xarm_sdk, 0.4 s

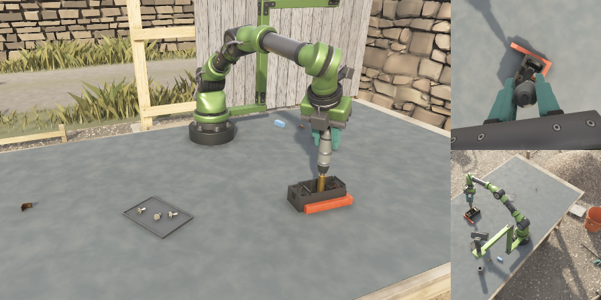R 524 100 177, -25 37 -90, 83 56 0, 31. Camera 1104 -386 493, -84 33 -43, 37 93 -1
arm.set_servo_cartesian([523.7, 99.8, 177.0, -180.0, -26.4, 124.4])
arm.set_gripper_position(276)

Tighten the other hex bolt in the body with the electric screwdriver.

arm.set_servo_cartesian([528.0, 102.1, 169.8, -182.1, -26.2, 125.3])
arm.set_gripper_position(3)
